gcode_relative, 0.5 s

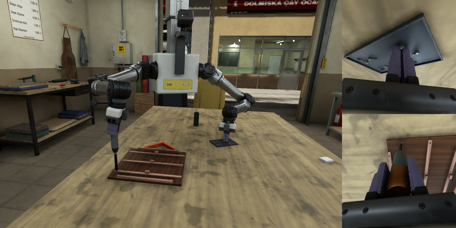R 597 -436 961, -6 -18 -98, -96 28 1, 30. L 382 232 780, 21 -18 -96, 66 75 1, 2. Base. Camera 1402 -413 1235, -93 26 -25, 26 96 2

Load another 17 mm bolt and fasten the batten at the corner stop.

T1 G91 G1 X-10.5 Y3.5 Z6.1 A-1.0 B-3.2 C0.1 S0.2
T2 G91 G1 X0.0 Y-0.3 Z-0.1 A0.0 B0.0 C0.0 S0.3
